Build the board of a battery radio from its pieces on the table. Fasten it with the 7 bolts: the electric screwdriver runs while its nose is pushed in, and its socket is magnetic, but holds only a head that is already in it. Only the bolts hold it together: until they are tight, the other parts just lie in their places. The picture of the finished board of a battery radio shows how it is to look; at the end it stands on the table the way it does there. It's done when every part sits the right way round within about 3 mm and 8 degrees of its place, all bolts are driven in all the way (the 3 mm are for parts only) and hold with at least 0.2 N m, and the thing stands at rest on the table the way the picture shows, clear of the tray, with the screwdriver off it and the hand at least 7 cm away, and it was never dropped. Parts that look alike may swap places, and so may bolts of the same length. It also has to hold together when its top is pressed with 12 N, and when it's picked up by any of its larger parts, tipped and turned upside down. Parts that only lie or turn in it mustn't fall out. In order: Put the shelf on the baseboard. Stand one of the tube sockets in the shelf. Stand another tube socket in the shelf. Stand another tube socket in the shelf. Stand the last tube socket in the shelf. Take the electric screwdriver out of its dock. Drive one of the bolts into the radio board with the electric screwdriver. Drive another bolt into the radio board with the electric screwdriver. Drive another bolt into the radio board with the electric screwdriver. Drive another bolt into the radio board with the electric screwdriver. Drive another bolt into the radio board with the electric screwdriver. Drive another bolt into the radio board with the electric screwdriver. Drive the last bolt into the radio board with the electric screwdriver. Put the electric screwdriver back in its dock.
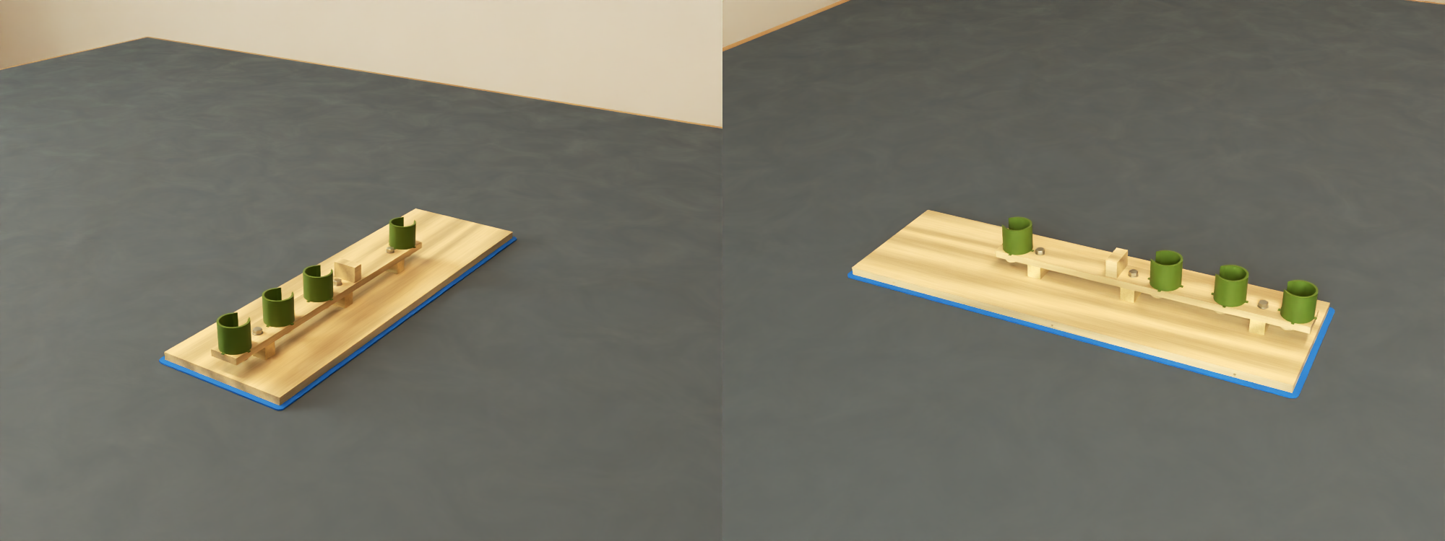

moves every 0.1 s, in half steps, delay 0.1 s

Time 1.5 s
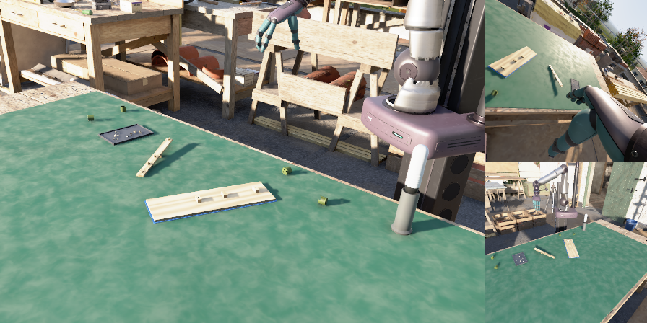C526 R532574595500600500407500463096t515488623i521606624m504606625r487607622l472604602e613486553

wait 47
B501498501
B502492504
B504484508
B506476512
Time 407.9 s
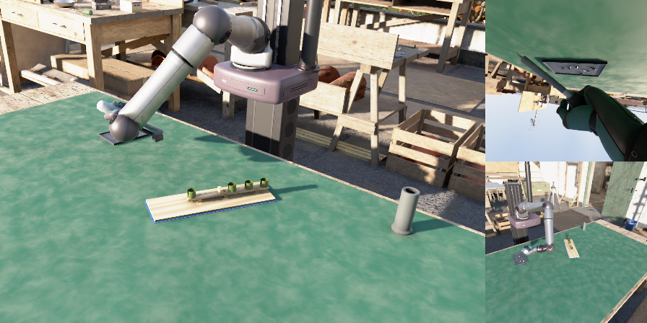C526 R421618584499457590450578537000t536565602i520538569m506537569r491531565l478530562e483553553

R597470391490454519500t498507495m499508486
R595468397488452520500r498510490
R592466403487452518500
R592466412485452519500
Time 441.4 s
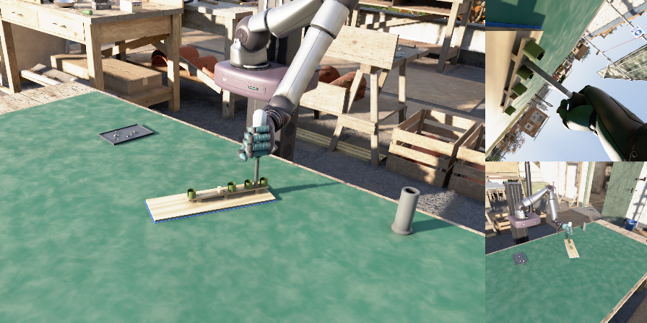C526 R502615498414506450551508414000t535565602i520538569m505536569r491531565l478530562e569533579

R502508504
hold
Rt499505497
hold
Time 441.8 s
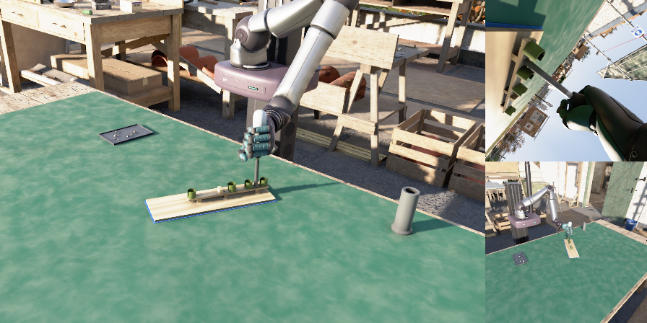C526 R502615498414505450551508414000t535565602i520538569m505536569r491531565l478530562e569533579

hold
hold
Rr499510489
hold
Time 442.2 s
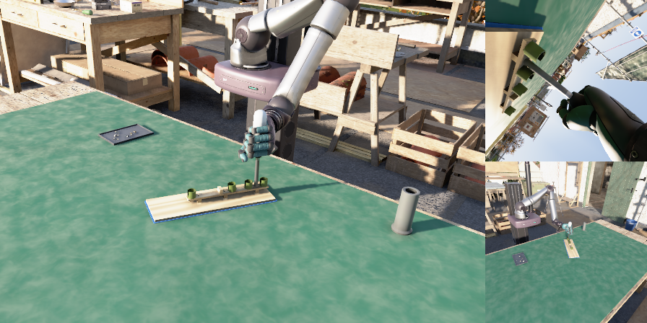C526 R502615498414505449551508414000t535565602i520538569m505537569r491531565l478530562e569533579

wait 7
Rt498505496l500509485
hold
hold
R500502504
R499496503
R503494494507500505500
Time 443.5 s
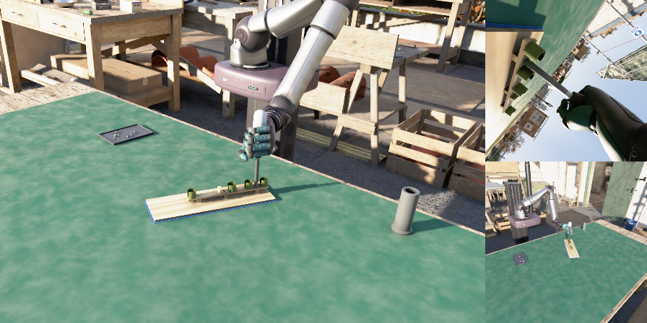C526 R502615498414505449551508414000t535566601i520538569m505536569r491531564l478530562e569533579

R510496479522500511500t498504498
R515502468533500517500e501488515
R519508459541500519500
R520512456545500522500
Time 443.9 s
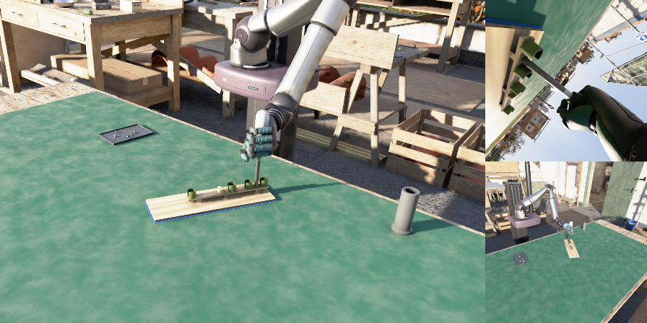C526 R503615496414506450550517415000t535566601i520538569m505536569r491531564l478530562e568531580

R519514454547500521500
R517514462538498517500l501509486
R511512474526498511500t499504498
R507504487
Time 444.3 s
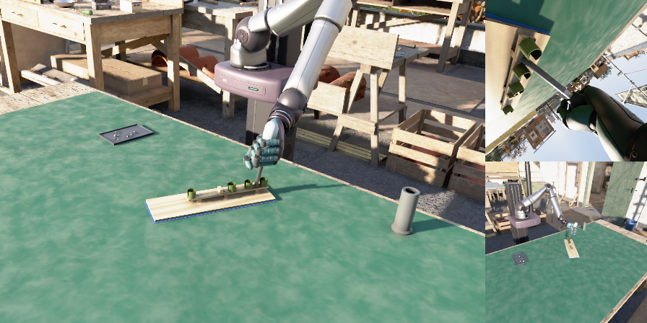C526 R506617489413509452547542422000t535565602i520538569m505536569r491531564l478530562e569530582

R503498494i502507486
R503490496501500502500
R504484495m499508487
R505476493
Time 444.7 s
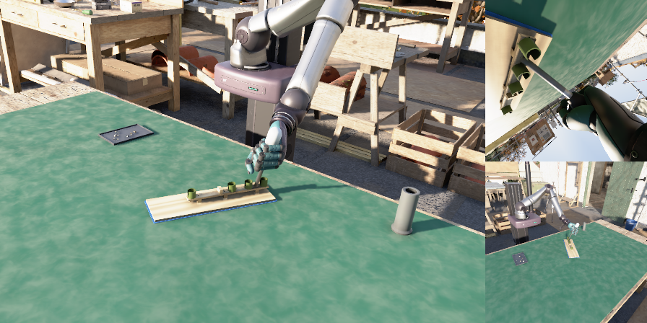C526 R507618487413510452546548425000t536565602i520538569m506536569r491531564l479530562e570531582

R504472491r499511490
R504472491
R503474494m500508487
R510482497t498505497
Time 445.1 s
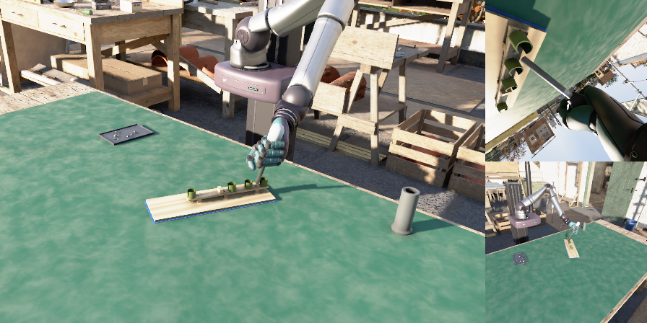C526 R508614485413509452546548425000t536565602i520538569m505536569r491531564l479530562e570530584

R521488501e520508517
R529492503
R534492505
R529492503i501508486
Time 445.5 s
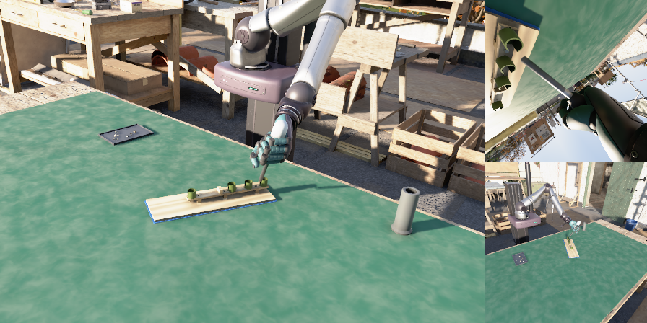C526 R510612485413509452546548425000t535565602i520538569m505536569r491531564l479530562e572530586

hold
hold
hold
hold
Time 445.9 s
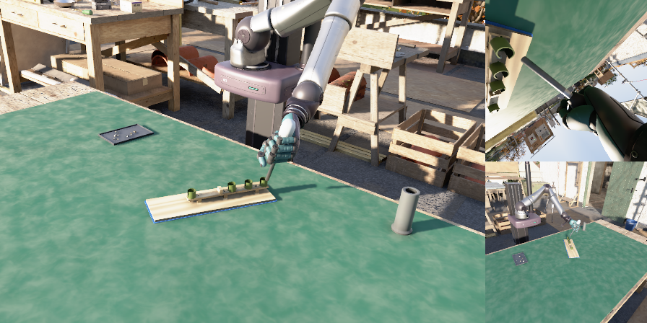C526 R514611485413509452546548425000t535565602i520538569m505536569r491531564l479530562e575532588

Rm500508487
Rl500509486
R499498503
hold
hold
hold
hold
hold
Rm501508487
hold
hold
hold
hold
hold
hold
Rm500508486
hold
hold
hold
hold
hold
Rt499505496m499508487
hold
hold
hold
hold
Rt498505498l501510487
hold
Ri501507486m500508486
hold
hold
Rl500509486
hold
hold
hold
hold
Rr498510489
Rm501508486
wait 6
Rt498505496m500508487r499510490
hold
hold
hold
Rl500509486
Rt499504498
hold
hold
hold
Rm499508486
Rr500511490
hold
hold
hold
hold
Rr499510490
Rm500508486
hold
hold
Rt498504498
hold
Rr498510490
hold
Rm501508487
hold
hold
hold
hold
hold
Rr499510490
Rm500508486
hold
hold
Ri501507485
hold
hold
Rt499504497
Rr500510490
Rm499508487
hold
hold
hold
Ri501508486l500509485
Rr499510490
Rm500508486
hold
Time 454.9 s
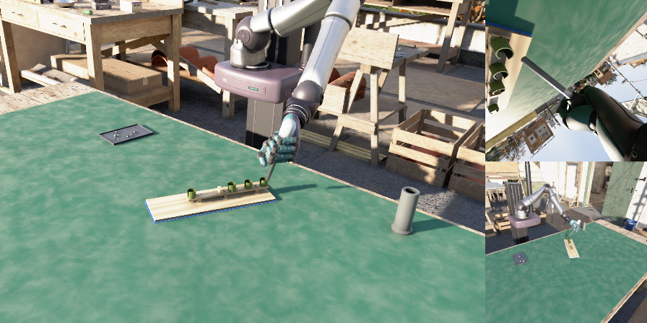C526 R514611485413509452546548425000t535565602i520538569m506536569r491531564l479530562e575532588

hold
hold
hold
hold
Rr498510490l501509486
hold
Rm501508487
Rt498504498
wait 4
Rr499510490
Ri502508486m500508486
R499496503
R493484504503500496500
R486472507507500496500
R466474513517502494500
R447486519527504491500
R427504524538504487500i501508486l500509486
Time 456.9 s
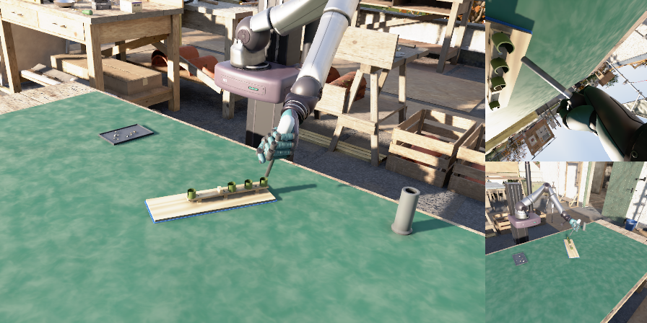C526 R512609485413511452547549427000t535565602i520538569m506536569r491531564l479530562e573528589

R417516527545502486500m499508487
R415526531547498482500t499505497r500510489
R415532532548494480500
R417536536547490478500
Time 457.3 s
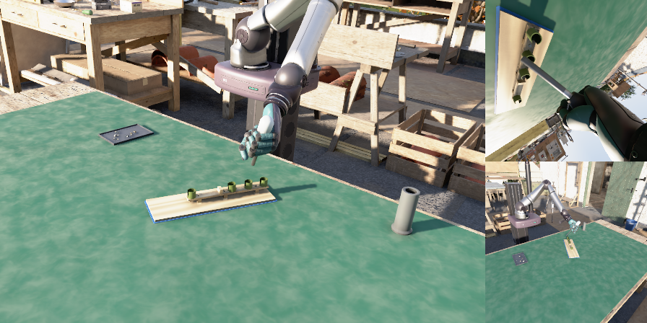C526 R501611489413526457549561438000t535565602i520538569m505536569r491531564l478530562e563520585

R421538539546486476500
R426540545543482474500t498505497
R431540549539478471500
R433538557535474468500m500508487r499511490
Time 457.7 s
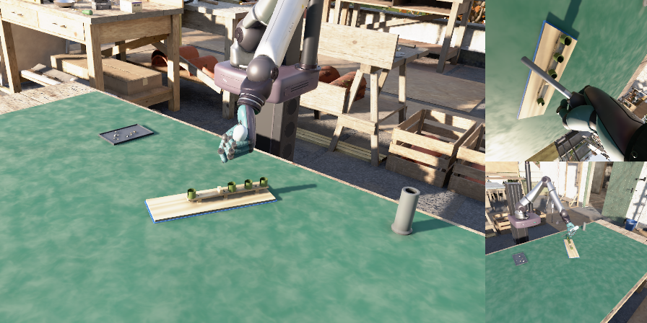C526 R489619495420545461559568457000t536565602i520538569m505536569r491531564l478530562e542511578

R436536563532472466500e324468499
R437530566526470464500
R439526570521468462500
R439518574513468460500
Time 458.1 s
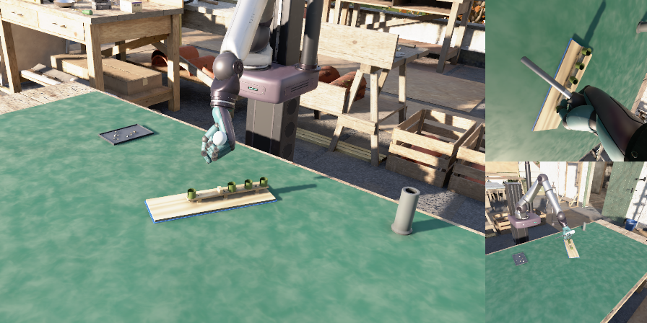C526 R479626504434564461575563478000t535565602i520538569m505536569r491531564l478530562e516505577

R438512577507468456500
R435504583498470456500r498511490e353498551
R428496587490474455500i501508487m501508487
R422486592481476458500
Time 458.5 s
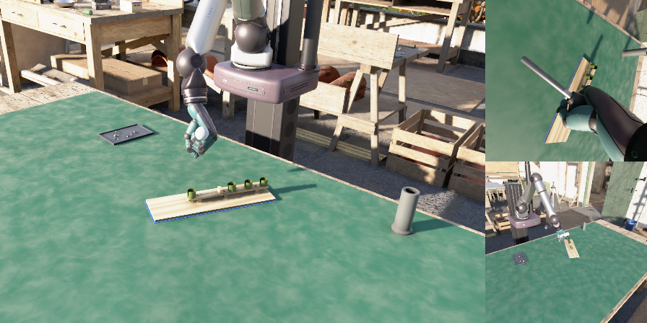C526 R470629515456578456588547495000t535565602i520538569m505536569r491531564l478530562e493504582

R416478595473480460500
R414472599466484464500
R411466598460488467500
R413464597457492473500
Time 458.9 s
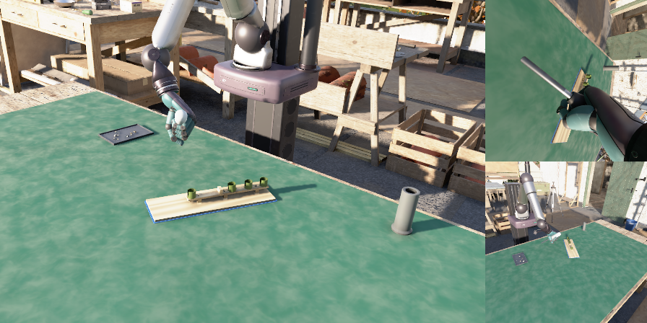C526 R459627528479579442596527502000t535565602i520538569m506536569r491531564l478530562e474504594

R414464594452496477500
R414464596451500483500
R414464599449504488500e425524590
R415464602449508493500m500508487
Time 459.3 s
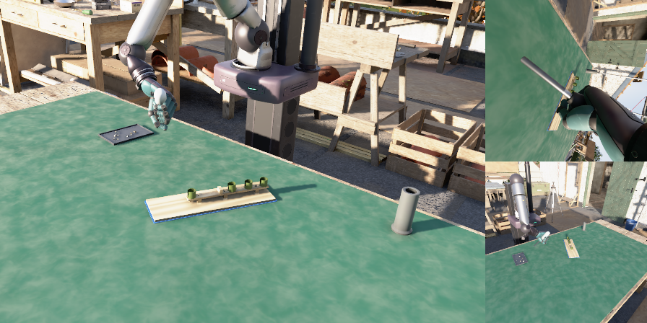C526 R446621542491564424599515500000t535565602i520538569m506536568r491531564l478530562e461506606

R420466602448510495500
R424472602449512497500
R428476600450512499500
R432482600450516503500
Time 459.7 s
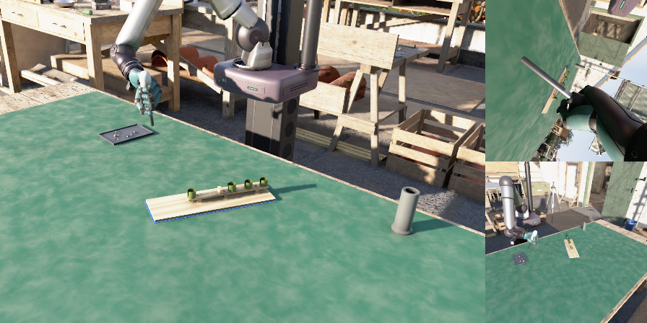C526 R433615557489542410599510492000t535565602i520538569m506536568r491531564l478530562e451511620

R435488601451518505500l501510487
R443496595455518505500
R451504584460516505500
R466512560472510503500m499508487
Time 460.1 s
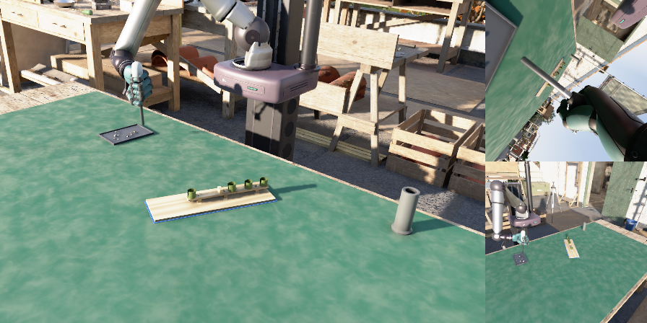C526 R423612572480517403598508482000t535565602i520538569m506536568r491531564l479530562e443518633

R480518540483506502500
R492516520i502508487r499511491
Rl500509487
R502504504500502500500
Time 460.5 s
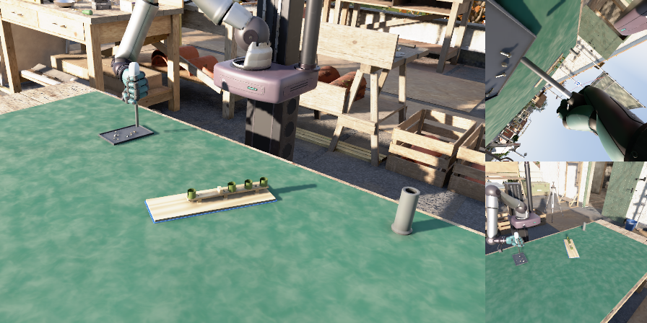C526 R418614580476504403597507476000t535565602i520538569m505536568r491531564l479530562e438526640

R503500501
Rm500508487
hold
R503498501501500502500
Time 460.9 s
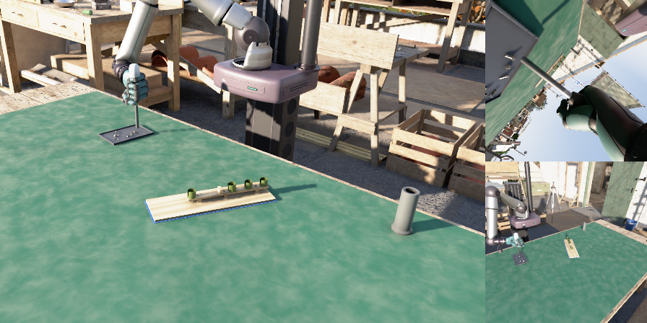C526 R418615580475503403597507475000t535565602i520538569m505536568r491531564l478530562e437527641

hold
Rt499505497
hold
hold
hold
Rr499510490
Rm501508487
Ri501508486
hold
hold
hold
Rm500508487
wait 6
Rt498504497m499508487
hold
hold
hold
hold
hold
Rm500508487
hold
hold
R497500495t498504498r499511491
R490504489503500501500
R490508489
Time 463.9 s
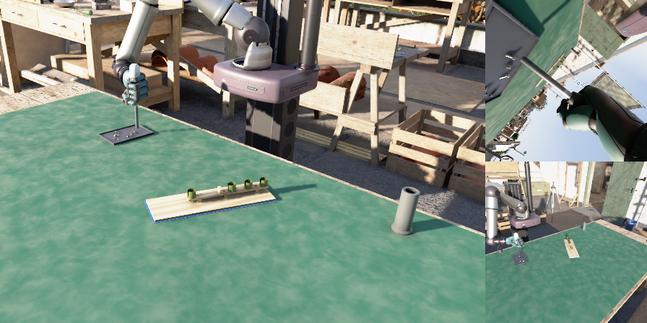C526 R417615580475503403597508475000t535566601i520538569m505536568r491531564l478530562e437527641

R494512492
R499510498503500501500
R503508501
R503504501
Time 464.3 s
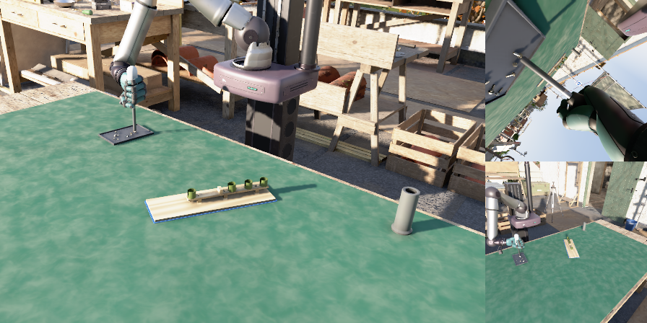C526 R416617578475503403597508476000t535565602i520538569m505536568r491531564l478530562e436528640

R503504501m501508487
R498502505502508499500
R495502512502516499500t499504498
R488500520500528500500e508492529
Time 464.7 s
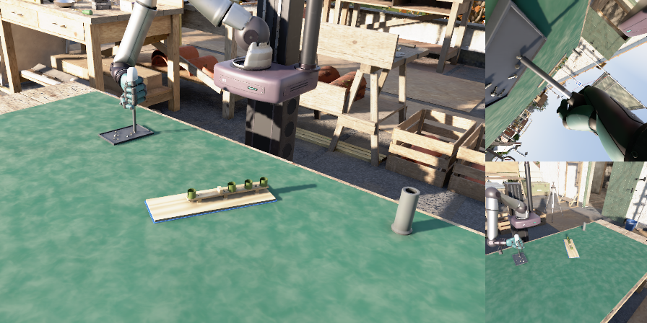C526 R416618578475504403596508475000t535565602i520538569m506536568r491532564l478530562e436529640

R484500526501536502500m500508487
R480500531501542502500r499510490
R479500533501546502500l500509487
R478500536500546500500
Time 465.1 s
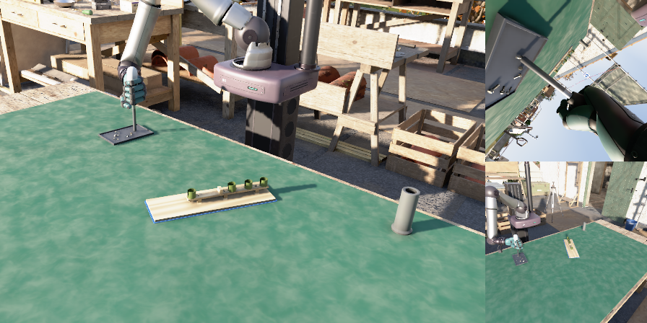C526 R413618582459504409591509460000t535565602i520538569m506536568r491531564l478530562e438526644

R480500540500548500500
R480500540500548500500
R482500539500548500500
R483500536500548500500
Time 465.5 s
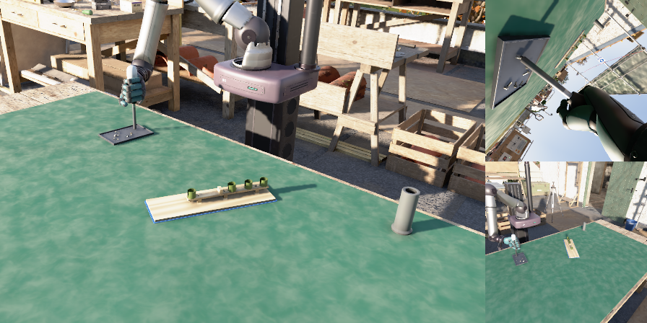C526 R408618588438505422578509438000t535565602i520538569m506536568r491531564l478530562e440524649

R483500536499548503500
R485500537499546503500
R487500536501544502500m499508487
R491500531501534502500
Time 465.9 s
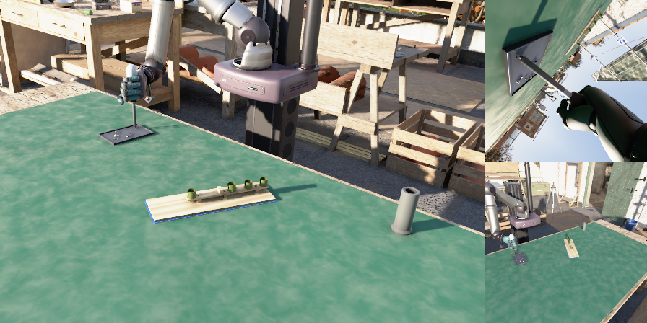C526 R405618594420504440560508421000t535565602i520538569m506536568r491531564l478530562e442523653

R497500524
R500498518
R503498514m500508487
R503498510
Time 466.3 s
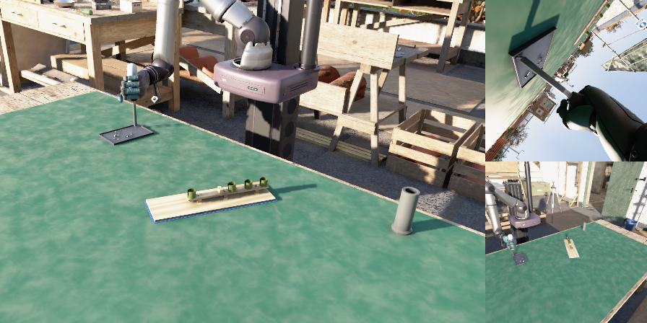C526 R403618599412505452548509413000t535565602i520538569m505536568r491531564l478530562e444522655

R502500508t498505497
R501500506
R501498506
R500496504
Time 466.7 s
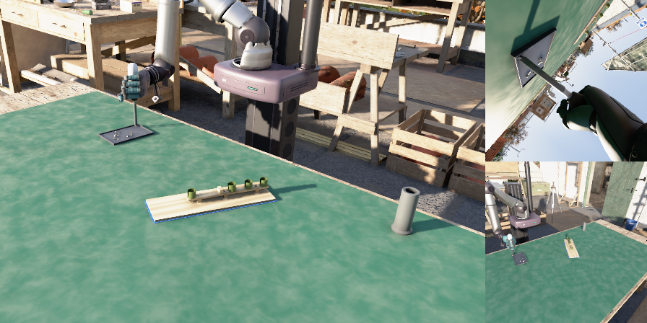C526 R403618600412504453547508412000t535565602i520538569m505536568r491531564l478530562e444522656

R501492502503500501500
R503494487514500502500
R508498471530500501500
R510504454543498500500
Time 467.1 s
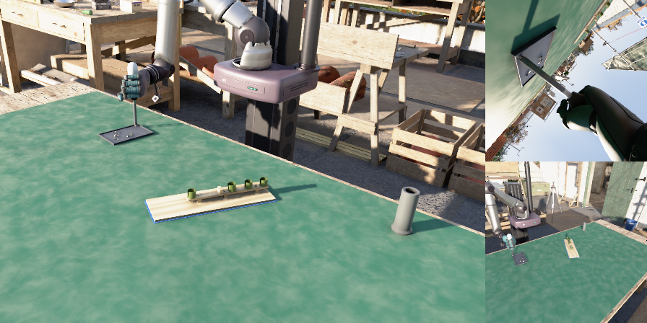C526 R403617600412504453547509412000t535565602i520538569m505536568r491531564l478530562e444521655

R511510447549500499500e536440434
R511514447551500498500
R510518450551500498500
R510520450551500498500m501508487
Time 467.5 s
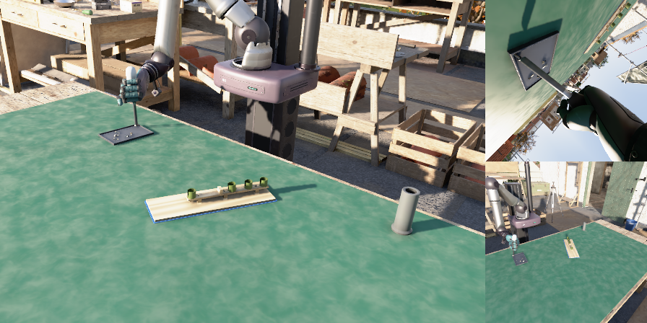C526 R404619593412514455547529417000t535565602i520538569m505536568r491531564l478530562e448513646

R513524451551500498500
R515526454551500498500
R515528459551500498500m500508487
R513532464551500498500
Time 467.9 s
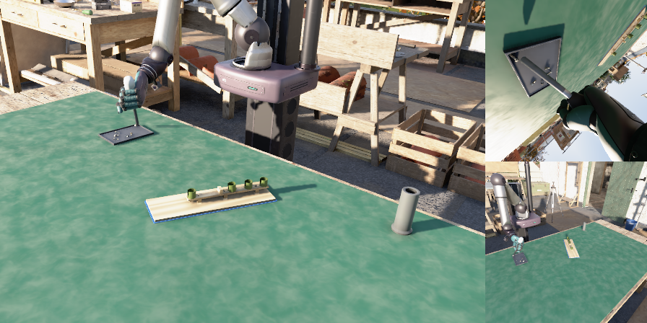C526 R405623585412526461547550427000t535565602i520538569m506536568r491531564l478530562e453507634

R510532468546500499500
R509534470545500499500
R510534475545502499500
R509536478545502499500r499511491
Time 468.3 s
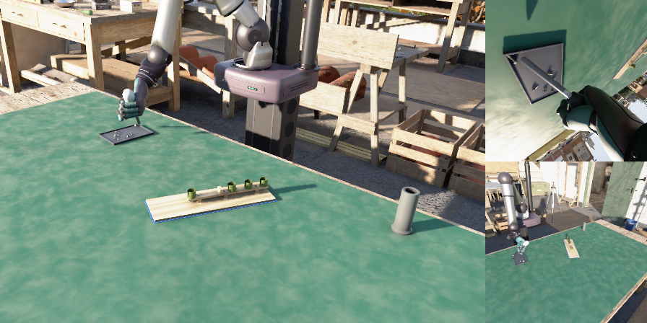C526 R407629580412535468547567443000t535565602i520538569m506536568r491531564l478530562e457505622

R510536477544502498500
R510538479542500499500t499504496
R506538481542500499500
R505532488533500499500t499504497
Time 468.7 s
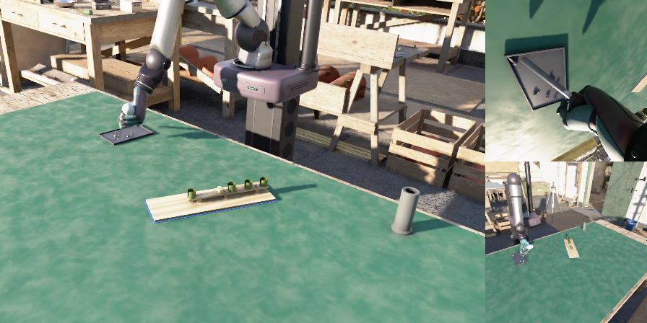C526 R407635577412541478547579459000t535565602i520538569m506536568r491532564l478530562e461506606

hold
Rm499508487
hold
hold
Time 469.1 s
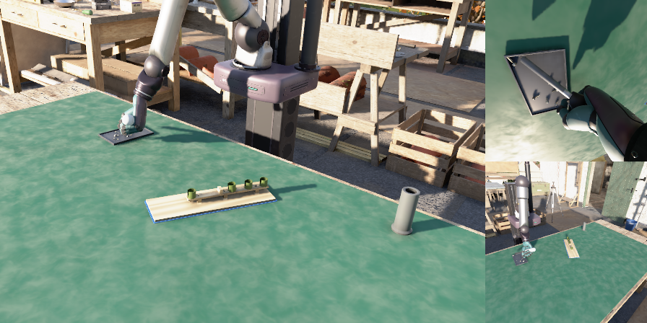C526 R408640575412544484547584471000t535566601i520538569m506536568r491532564l478530562e465508595

Rr498510491
R503498501499500498500m500508487
Rt499503498
hold
R501498502t499503499
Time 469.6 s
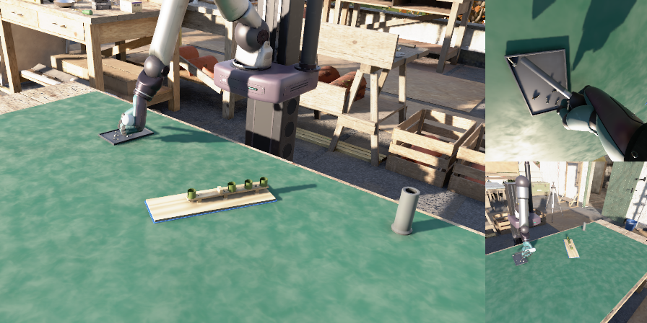C526 R408640575412544484547583471000t535566601i520538569m505536568r490531564l478530562e465508595

hold
hold
hold
hold
Rt498504498r499511491
hold
hold
hold
Rl501509487
Rt499504497
Rr499510490
hold
Rm501508487
hold
hold
Rm500508487
hold
hold
hold
Rt498504498
Rl500509488
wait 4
Rm499508487
hold
hold
hold
Rm500508487r500511491l501509487
Rt499505497i502508487
hold
hold
Rl500509487
Rr499510491
hold
hold
Rr498510490
hold
hold
Rm500508487
Rt498504497
R498498501499502498500
R483500506495510496500
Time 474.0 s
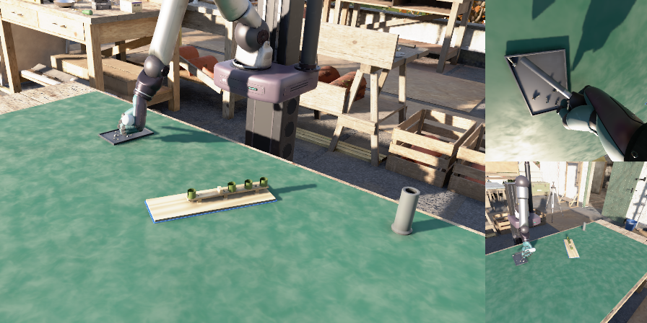C526 R408640575412544484547583471000t535565602i520538569m505536568r491531564l478530562e465508596

R465502511493520490500i501508487
R450504517491528487500
R442504519489532483500
R441506521489532483500
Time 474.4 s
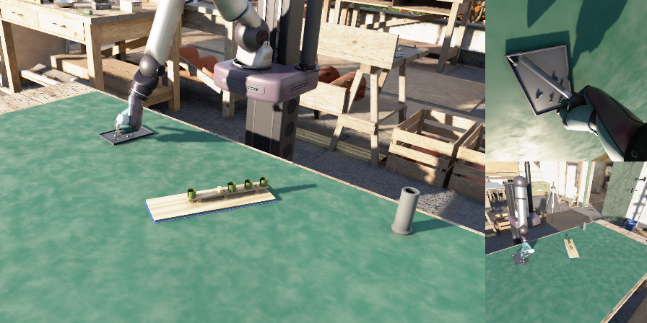C526 R404640577412547489547581465000t535566601i520538569m505536568r491531564l478530562e462509599

R444506522488530481500t499504498
R464508517487518480500
R483506511484504477500
R497502508r499511491
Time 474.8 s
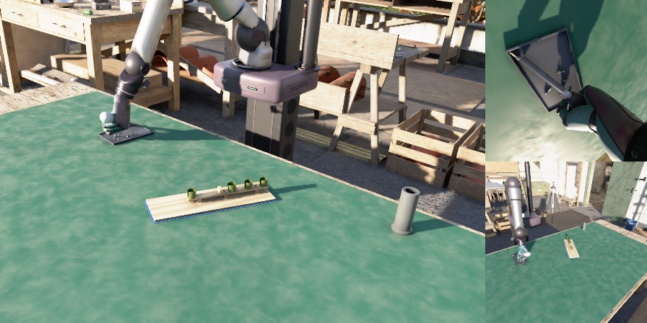C526 R395642580416554500548574453000t535565602i520538569m505536568r491531564l478530562e454511609

R504498507490494489500
R512496501494488497500
R519500497497484499500
R517502498506490508500l500509486
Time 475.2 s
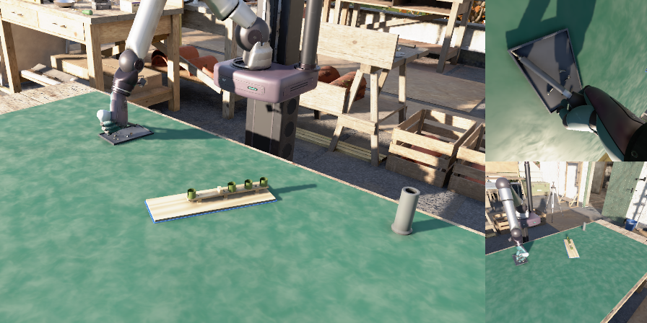C526 R395643581420560495554568450000t535565602i520538569m505537568r491532564l478531562e448513624

R510504502514502518500e542488386
R501504506521512527500t498504498
R496500509522518534500i501508486
R493492513518520540500e602524297
